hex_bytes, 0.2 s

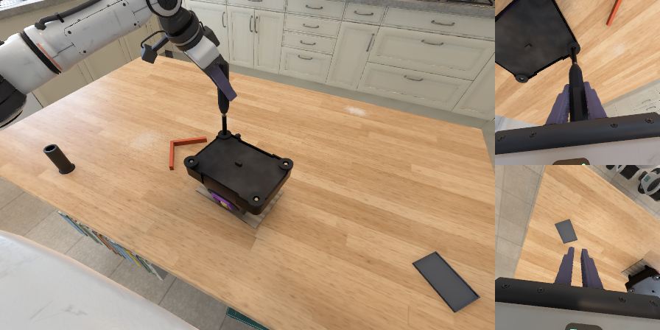R 403 308 103, 2 97 25, -100 0 8, 16. L -53 322 562, 38 87 31, -55 -5 83, 28. Base. Head 25 47. Camera 596, 0 73 68, 100 0 0

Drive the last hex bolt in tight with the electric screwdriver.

800800800800800800E0D8188357FC8297E57E9DB6800800800800800
